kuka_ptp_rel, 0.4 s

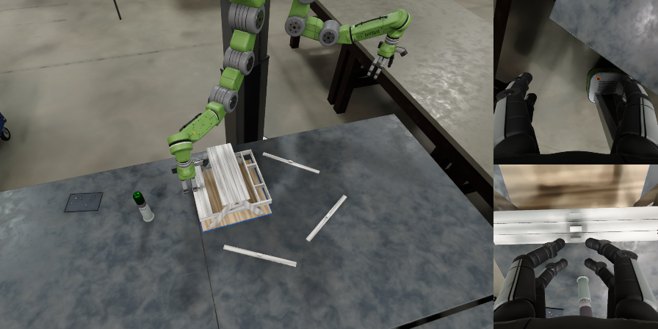R joints 73 24 18 59 136 124 93, 229 -696 893, -1 -2 -100, 87 -49 0, 30, tips 19 -23 147, 18 22 146, -18 22 146, -18 -22 146. L joints 28 -11 79 48 67 -156 129, 460 398 1036, 0 0 -100, 0 -100 0, 126, tips 18 74 147, 18 -74 147, -18 -74 147, -18 74 147. Torso joints 794. Base. Camera 885 -1033 1909, -43 45 -78, 72 70 0

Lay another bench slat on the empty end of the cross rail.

R: PTP_REL {A1 0.04, A2 0.03, A3 0.26, A4 0.07, A5 -0.35, A6 0.58, A7 -0.39}
R: GRIP(31.7)
R: SET_middle({middle_x 0.0, middle_y 1.5, middle_z 0.2})
R: SET_ring({ring_x 0.0, ring_y -1.1, ring_z 0.1})
